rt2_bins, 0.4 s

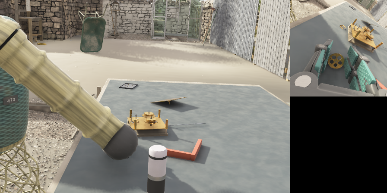R 641 42 40, -51 77 -39, 77 61 19, 38. Camera 1145 -717 428, -47 84 -26, 87 50 5

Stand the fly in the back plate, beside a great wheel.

0 128 128 128 128 128 128 135
